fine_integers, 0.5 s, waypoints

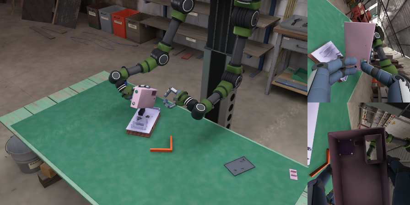R 508 -167 223, -44 88 -16, -48 -8 87, 117, tips 0 -67 146, 12 66 147, -12 66 147. L 499 -12 280, 25 -93 -26, -43 -34 84, 8, tips 0 13 130, 12 -12 131, -12 -12 131. Base. Camera 1633 965 1231, -61 -57 -55, -68 73 -1
50760,-16686,22330,-10978,21177,20221,11658,0,-6746,14580,1152,6615,14680,-1152,6630,14697,49912,-1208,27957,18497,-2487,5464,836,0,1348,12966,1152,-1224,13083,-1152,-1172,13070,0,0,0

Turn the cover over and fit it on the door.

50132,-10122,23811,-11477,18179,22812,10200,0,-4366,14940,1152,4488,14973,-1151,4622,15002,49903,-1184,27951,18503,-2490,5461,840,0,1331,12971,1151,-1277,13096,-1152,-1129,13063,7,-13,0
